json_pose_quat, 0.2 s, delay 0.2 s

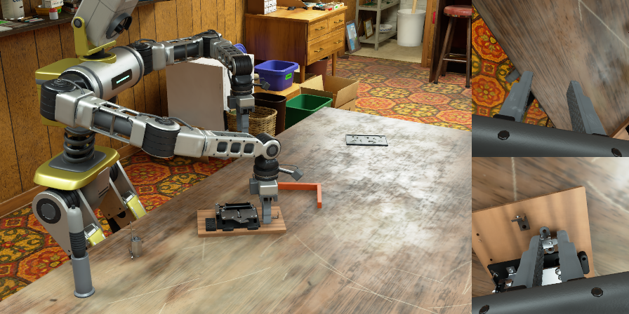R 551 -57 28, 0 0 -100, 39 -92 0, 17. L 380 263 154, 0 0 -100, 58 -82 0, 41. Base. Camera 986 -1554 853, -30 87 -38, 95 32 -2
{"right": {"position": [0.551, -0.057, 0.028], "rotation": [0.001, 0.980, 0.200, 0.000], "gripper": 0.017}, "left": {"position": [0.380, 0.263, 0.154], "rotation": [0.000, 0.953, 0.304, 0.001], "gripper": 0.041}, "base": [0.000, 0.000, 0.000]}

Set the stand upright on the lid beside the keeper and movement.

{"right": {"position": [0.551, -0.057, 0.024], "gripper": 0.000}}
